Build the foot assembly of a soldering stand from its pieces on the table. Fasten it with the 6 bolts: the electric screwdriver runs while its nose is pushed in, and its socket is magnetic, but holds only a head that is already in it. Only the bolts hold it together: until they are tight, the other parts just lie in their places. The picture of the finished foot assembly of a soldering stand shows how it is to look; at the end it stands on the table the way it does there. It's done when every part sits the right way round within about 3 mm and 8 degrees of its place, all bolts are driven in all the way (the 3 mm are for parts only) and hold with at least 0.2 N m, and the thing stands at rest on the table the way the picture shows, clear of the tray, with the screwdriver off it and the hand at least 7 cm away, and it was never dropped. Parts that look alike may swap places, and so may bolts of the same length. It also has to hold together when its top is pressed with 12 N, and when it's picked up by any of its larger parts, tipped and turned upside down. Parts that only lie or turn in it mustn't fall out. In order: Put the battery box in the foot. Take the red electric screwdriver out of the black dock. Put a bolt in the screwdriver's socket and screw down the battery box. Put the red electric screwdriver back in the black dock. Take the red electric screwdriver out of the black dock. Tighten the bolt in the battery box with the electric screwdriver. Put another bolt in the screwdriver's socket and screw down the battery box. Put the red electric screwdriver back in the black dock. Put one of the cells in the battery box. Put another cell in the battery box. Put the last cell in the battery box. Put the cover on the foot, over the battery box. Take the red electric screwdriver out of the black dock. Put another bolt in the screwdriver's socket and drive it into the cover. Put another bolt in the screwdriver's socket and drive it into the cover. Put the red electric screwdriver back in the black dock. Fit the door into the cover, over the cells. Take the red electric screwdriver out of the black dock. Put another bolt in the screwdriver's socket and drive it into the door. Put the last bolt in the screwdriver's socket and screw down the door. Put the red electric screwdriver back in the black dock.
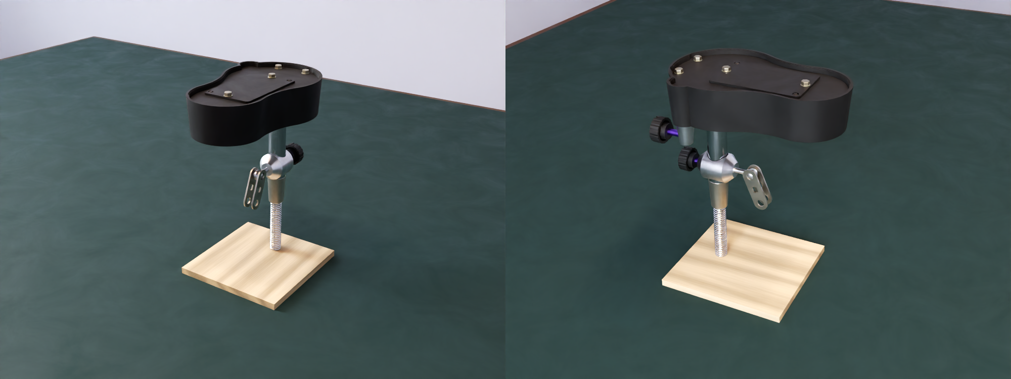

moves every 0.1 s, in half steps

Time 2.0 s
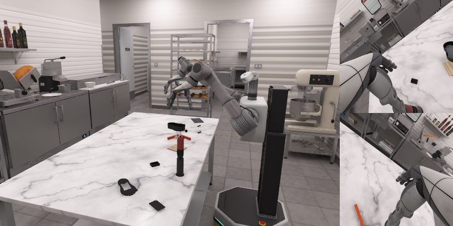C514 R508582712499600501404499527104t509490633i525612635m507613635r489613631e580562770 L517579573499600501596501472104t509510633i525388635m507387635r489387631e592587523

R504498502 L504498502
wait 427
L504496502
R502492501 L504492502
R504484502e497488497 L504484502
R504474502e498476499 L504474502
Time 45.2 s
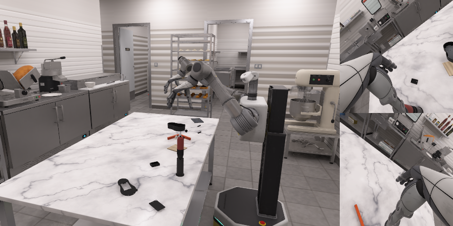C514 R508581712499600501404499527104t509490633i525612635m507613635r489613631e580561770 L517577573499600501596501472104t509510633i525388635m507387635r489387631e592586524

R504466502e497468501 L504464502
R504460502e496462498 L504458502
R504450502e496454498 L502450501e500450500
R504444502e497446497 L502444501e500444500
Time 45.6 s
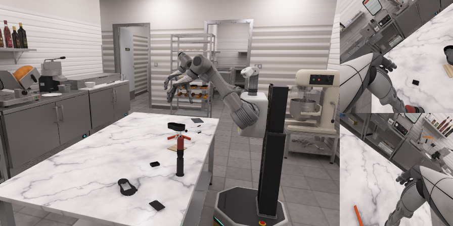C514 R508572712499600501404499527104t509490633i525612635m507613635r489613631e580553770 L517569573499600501596501472104t509510633i525388635m507387635r489387631e592577523

R504436502e496440498 L504436502e500436500
R504432502e496434500 L505432502e501430498
R504428502e493428501 L504426502e499426497
R501424503e492422503 L504422502e498422495
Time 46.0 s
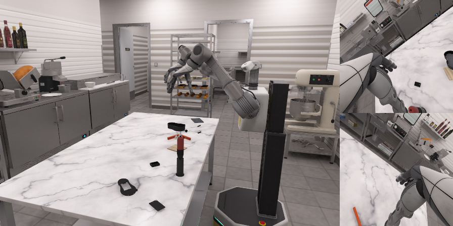C514 R508558712499600501404499527104t509490633i525612635m507613635r489613631e581539769 L517555573499600501596501472104t509510633i525388635m507387635r489387631e592564524

R501422503e488418508 L504420502e499420493
R504420502e484416510 L504422502e498418490
R504420502e480414515 L504420502e495418487
R504420502e477412518 L504420500e495418482
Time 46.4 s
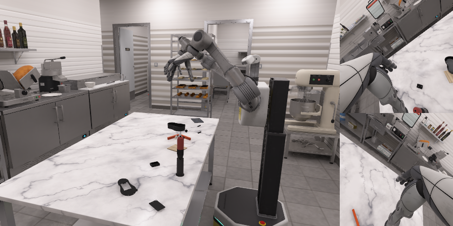C514 R508542712499600501404499527104t509490633i525612635m507613635r489613631e583524767 L517538573499600501596501472104t509510633i525388635m507387635r489387631e593548526

R504424502e472412523 L504424500e494420480
R502428501e468412527 L504428502e493422477
R502434501e465414530 L504434502e490426474
R502438501e461418533 L504438502e489432471
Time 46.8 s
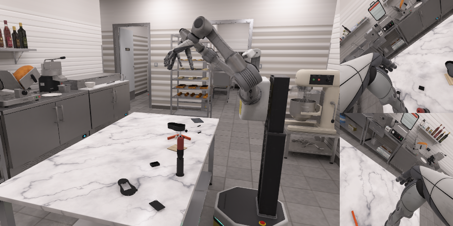C514 R508527712499600500404499527104t509490633i525612635m507613635r489613631e585510765 L517523573499600501596501472104t509510633i525388635m507387635r489387631e593533527

R504444500e459422537 L504446502e485438469
R504452500e459426538 L504452502e486446467
R502460501e459434538 L504462502e484454467
R502468501e457444538 L504468502e483462468
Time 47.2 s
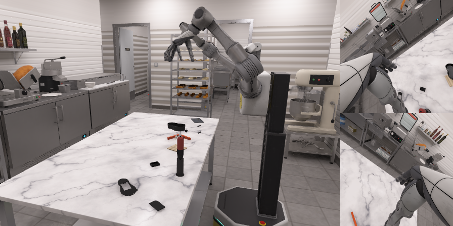C514 R508517712499600501404499527104t509490633i525612635m507613635r489613631e585500765 L517513573499600501596501472104t509510633i525388635m507387635r489387631e594523527

R502478501e459454537 L504478502e483472468
R502486501e463466534 L504488502e486482472
Re465478528 Le492488474
Re470486524 Le496488479
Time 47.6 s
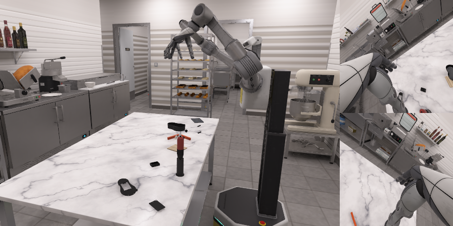C514 R507514712499600501404499527104t509490633i525612635m507613635r489613631e582496768 L517511573499600501596502472104t509510633i525388635m507387635r489387631e592520525

Re477490518 Le498488484
Re484494510
hold
R504500502
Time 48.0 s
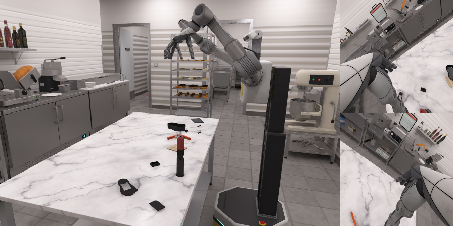C514 R508514711499600501404499527104t509490633i525612635m507613635r489613631e580494770 L517511573499600501596502472104t509510633i525388635m507387635r489387631e591520523

hold
hold
hold
hold
hold
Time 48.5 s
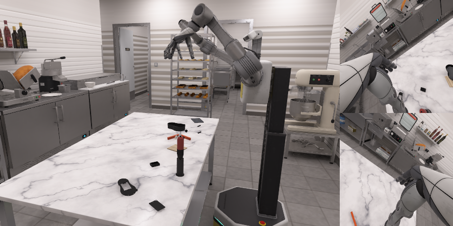C514 R507514712499600501404499527104t509490633i525612635m507613635r489613631e580494770 L517511573499600501596501472104t509510633i525388635m507387635r489387631e591520523

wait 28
Lm500501500
Li497500500m499516499r500509501
Li494500500m498543486r499540495
Li493500500m500558462r500566467
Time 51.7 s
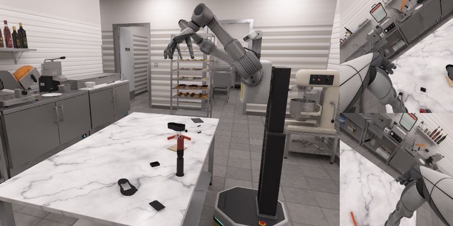C514 R507514712499600501404499527104t509490633i525612635m507613635r489613631e580494770 L517510573499600501596501472095t509510633i522388635m505409632r488403632e591520524

Li495500500m501544450r500554446
Lm502519463r502525453
Li499500500r501503474
Lm500501495
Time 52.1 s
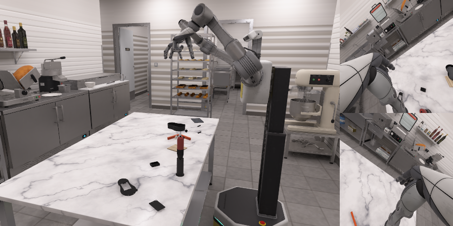C514 R508514712499600501404499527104t509490633i525612635m507613635r489613631e580494770 L517510573499600501596501472074t509510633i517388634m506453582r489457576e591520524

Lr500500496
Lm500500499
Lr500500499
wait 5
L504498502t500499500i500501500
R506500507494498499500 L497504503500498500500
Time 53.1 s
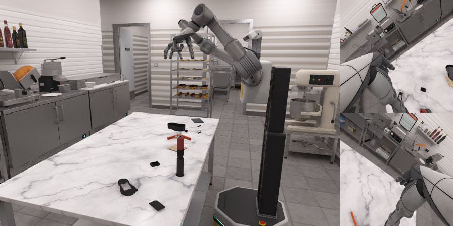C514 R507514712499600501404499527104t509490633i525612635m507613635r489613631e580494770 L517510573499600501596501472073t509510633i517388635m506453580r489457571e591520524

R509504513485498500500 L488512503500496500500t501497501
R516510529472496498500 L474528508499492502500t501496501i500503501
R521518542457494498500 L464546512499488502500t500497500i499505501e505496498
R526524554443494496500 L459566512499484502500t501496500i500507501
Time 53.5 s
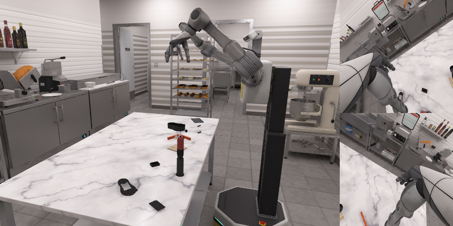C514 R510516715500598482403505524104t509490633i525612635m507613635r489613631e583502781 L511517574499600501597501477067t509505634i516392635m506453580r489457571e592519524

R529530557435494493500 L460580511501484503500t501496500i500506500
R529532557432496491500 L462590507501484503500t501495500i500504500
R528532554432498489500 L466594502502484501500t501496500i500504500
R527534552433500488500 L471592502499484502500t501496500i500505500
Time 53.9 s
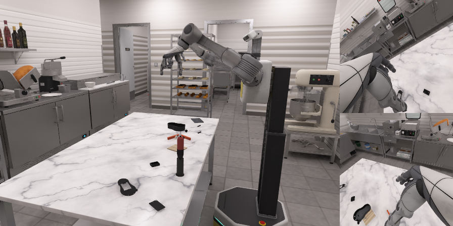C514 R515522725506580440403519516104t509490633i525612635m506613635r489613631e593523798 L503535575498600501599502488058t510500634i516399636m506453580r489457571e591524523

R528534550432500485500 L473592506499486502500t501495500
R529538548432502480500 L474594508499486502500t501495500i500504500e500498500
R531540549432502480500 L476596509501486503500t501495500i500505500
R530542546433504479500 L477594507501484503500t501495500i500505500
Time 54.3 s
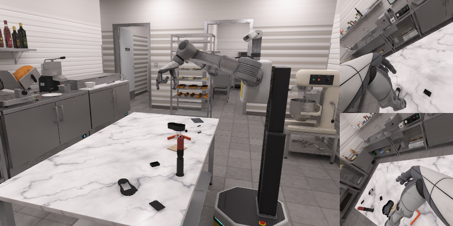C514 R521528733512542410407535504104t509490633i525612635m506613635r489613631e604547807 L496555577498600500600502499049t511494634i516405636m506453580r489457571e591525522

R530542544434504477500 L479594508501484503500t501495500i500505500
R529542542435504475500 L480596504499484502500t500498500i500502500
R530540540435504475500 L481598503499486502500t501485499i501515499m500500498r500500498
R531540538435504473500 L482598501501486503500t502472496i502527496m500500496r500500497
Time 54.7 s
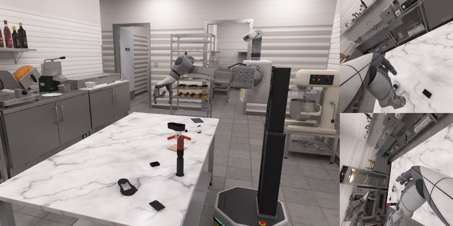C514 R527535742512495401414549488104t509490633i525612635m506613635r489613631e616570808 L491575578498600500599502510038t512487634i517413635m506453580r489457571e586535523

R533540539435504473500 L485598500501486503500t500501500i500497500m500500501r500500501
R532538536435504473500 L488596501499484502500t498512501i499486501m500500502r500500502
R530538535436504471500 L489596506499484502500
R529538533437504469500 L487598505499486502500
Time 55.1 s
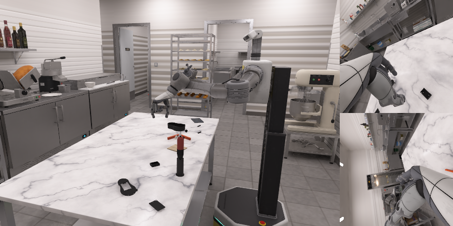C514 R532541750502451413423555467104t509490633i525612635m506613635r489613631e629591802 L488596578497600500598503521039t512487634i517411635m506453580r489457571e583552526

R529540533437504469500 L488598503499486502500
R530538531439502470500 L488598501499484502500
R533536530439502470500 L488598503499484502500
R533534530439502470500 L489598504499486502500
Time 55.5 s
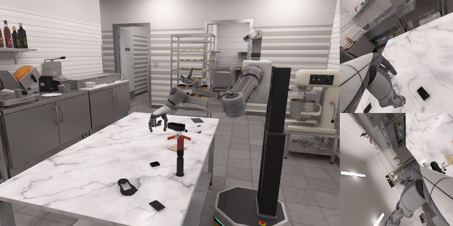C514 R537547758485420442435552445104t509490633i525612635m506613635r489613631e642608792 L484617579497600500595503531041t512488634i517410635m506453580r489457572e580569531

R533534530439502470500 L494598504499486502500
R533532530439502470500 L498596504499484502500e496564533
R533530530441502471500 L499596502499484502500
R533530530441502471500 L497592501499486502500
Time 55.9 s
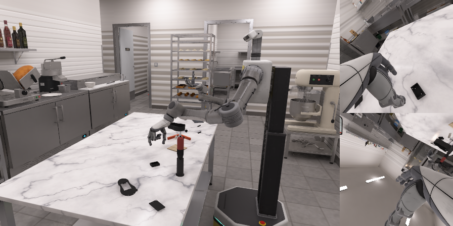C514 R543554766465408481443537426104t509490633i525612635m506613635r489613631e657619780 L483637579496600499591504541041t512489634i517410635m506453580r489457572e580582538

R533528530438502472500 L497588501500488500500
R533528530438502472500 L499574502499490502500
R534528531439502470500 L500560500499490502500
R534526531439502470500 L501542498499492502500
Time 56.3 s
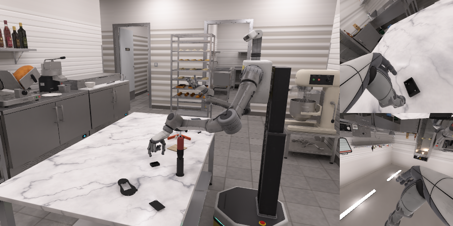C514 R548560774446419521448513416104t509490633i525612635m506613635r489613631e670626768 L482654580497600498588504548041t512489634i517410635m506453580r489457572e580593544

R534524531438504472500 L501526498e495512511
R532524532440504473500 L501514498
R531524534440504473500
R530524535440504473500 L502498501
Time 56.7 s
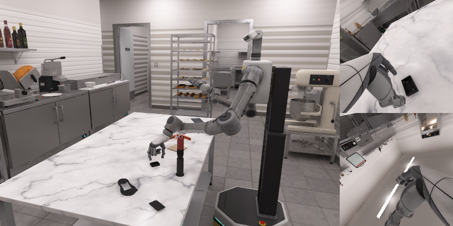C514 R554567783432448553446486417104t509490633i525612635m506613635r489613631e680629759 L482658579496600498587504550041t512489634i517410635m506453580r489457572e580594545

R530524535439504475500
R530524535439506475500
R529524537442506474500
R529524542442508474500e496502498
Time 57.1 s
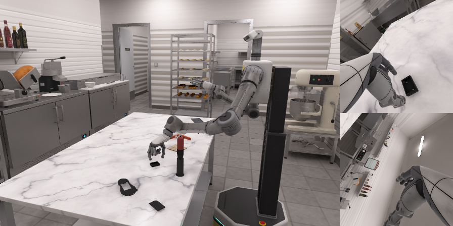C514 R559574791428489569438464430104t509490633i525612635m506613635r489613631e684629755 L482658579496600498587504550041t512489634i517410635m506453580r489457572e580594545

R530526544440510473500
R529526544438510472500
R529526544438510472500
R528526545439512470500e494468576
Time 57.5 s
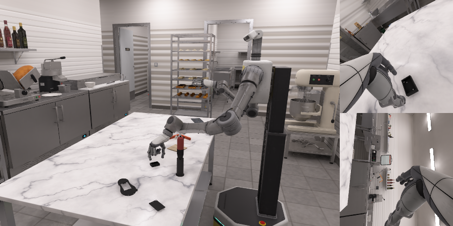C514 R565582800435534568426451454104t509490633i525612635m506613635r489613631e682628760 L482658579496600498587504550041t512489634i517410635m506453580r489457572e580594545

R528528550441514469500
R529530553441516469500
R527532552441516469500
R527534552444518468500
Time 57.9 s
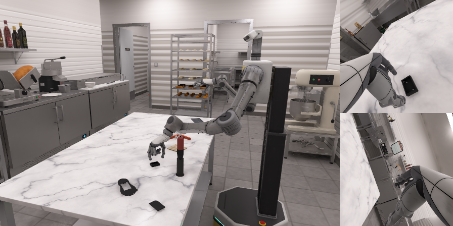C514 R572591810453573550412455483104t509490633i525612635m506613635r489613631e681619776 L482658579496600498587504550041t512489634i517410635m506453580r489457572e580594545

R528536554446518465500
R527538556447518463500
R527538556448518464500
R524536550456518467500
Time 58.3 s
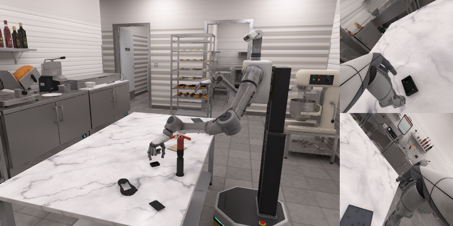C514 R578600820480596521403478509104t509490633i525612635m506613635r489613631e678609790 L482658579496600498587504550041t512489634i517410635m506453580r489457572e580594545

R520532544463516470500
R515522531475512478500
R511512518484508486500
R507506508
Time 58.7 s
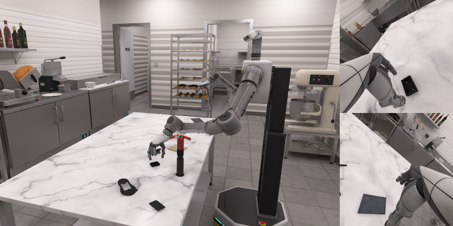C514 R582606826498600501402498521104t509490633i525612635m506613635r489613631e675604796 L482658579496600498587504550041t512489634i517410635m506453580r489457572e580594545

R504500502498502499500
hold
hold
hold
hold
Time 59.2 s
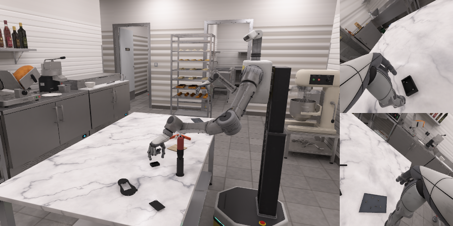C514 R582606826498600500402498521104t509490633i525612635m506613635r489613631e674603796 L482658579496600498587504550041t512489634i517410635m506453580r489457572e580594545

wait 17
L503500499
L500508500
L498520499
L496534500
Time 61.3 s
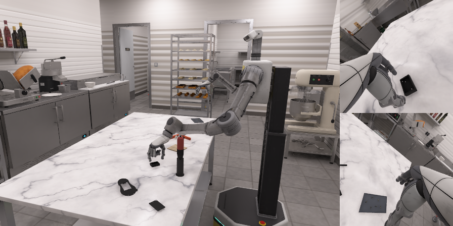C514 R582606826498600500402498521104t509490633i525612635m506613635r489613631e674603796 L482661579496600498587504550041t512489634i517410635m506453580r489457572e580595546

L496540500
L498536499502500501500
L501526498
L501514498
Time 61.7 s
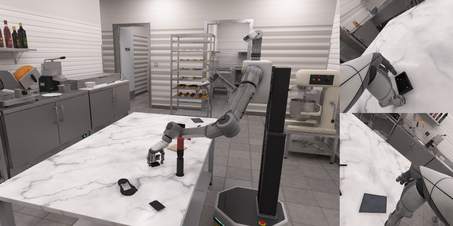C514 R582606826498600501402498521104t509490633i525612635m506613635r489613631e674603796 L481668579496600499587504550041t512489634i517410635m506453580r489457572e580599549

L502506501
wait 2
L501498498t500498500i499501500
Lt501495500i500504500
Li500505500
